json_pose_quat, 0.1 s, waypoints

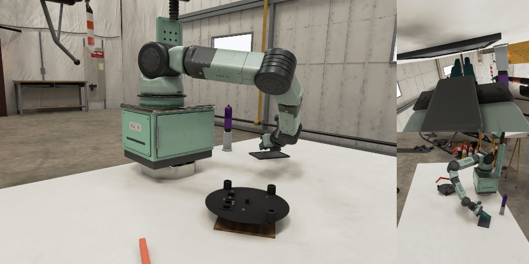R 74 451 798, -79 41 -46, -46 -89 0, 10. Camera 806 -572 1091, -74 65 -19, 66 75 2
{"arm": {"position": [0.074, 0.451, 0.798], "rotation": [0.124, -0.830, 0.200, 0.506], "gripper": 0.010}}

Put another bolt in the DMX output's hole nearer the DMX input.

{"arm": {"position": [0.073, 0.452, 0.792], "rotation": [0.118, -0.832, 0.189, 0.507]}}
